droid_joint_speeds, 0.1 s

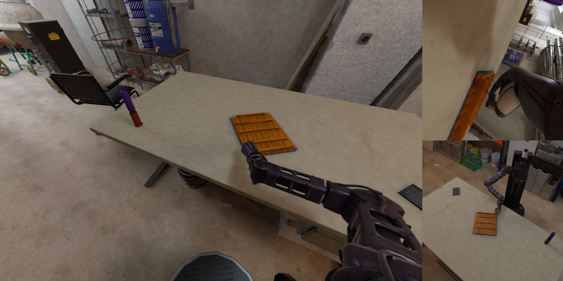R joints 42 53 -70 110 -16 -61 15, 559 -249 40, 61 -68 -41, 74 68 -1, 0, tips 15 34 89, 16 45 91, 5 37 56, -9 35 50, -18 34 45. Torso joints 583. Base. Head -5 45. Camera 131 -10 546, 70 -6 -71, -9 -100 0

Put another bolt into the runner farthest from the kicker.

[-0.02, -0.01, 0.00, -0.06, -0.03, 0.06, 0.03, 1.00, 0.000, 0.000, 0.000, 0.000, 0.000, 0.000, 0.000, 0.000, 0.000, 0.000, 0.000, 0.000, 0.000, 0.000, 0.000, 0.000, 0.000, 0.000, 0.00, 0.00, 0.00]
